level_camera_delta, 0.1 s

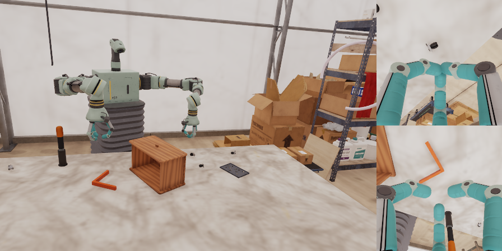R -381 444 1083, 0 100 1, -97 0 -24, 28, tips 0 -22 133, 19 11 133, -19 11 133. L 53 580 1522, 0 100 0, -99 0 12, 0, tips 0 10 137, 5 -1 134, -5 -1 134. Base. Camera 705, 2 31 95, 100 -6 0

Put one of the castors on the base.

R500500500500500500499t500500500i500500500m500501500 L519517508500506499500t500488496i485506493m515506493 B500500500
